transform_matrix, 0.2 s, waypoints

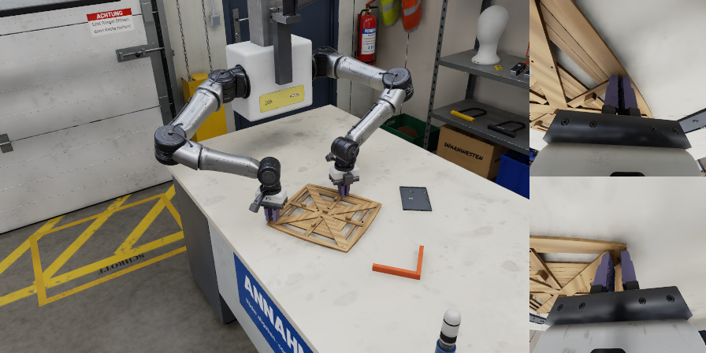R 464 -281 34, 0 0 -100, -78 -63 -1, 14. L 471 13 25, 0 0 -100, 29 96 0, 5. Base. Camera 1524 -851 896, -77 40 -51, 49 87 -6
right matrix: 0.630 -0.777 0.003 0.464 -0.777 -0.630 0.005 -0.281 -0.002 -0.005 -1.000 0.034; gripper: 0.014
left matrix: -0.957 0.289 -0.003 0.471 0.289 0.957 0.002 0.013 0.003 0.001 -1.000 0.025; gripper: 0.005
base: 0.000 0.000 0.000

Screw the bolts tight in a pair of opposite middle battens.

right matrix: 0.630 -0.776 0.002 0.463 -0.776 -0.630 0.004 -0.281 -0.002 -0.005 -1.000 0.034
left matrix: -0.954 0.298 -0.003 0.471 0.298 0.954 0.002 0.013 0.004 0.001 -1.000 0.026; gripper: 0.017
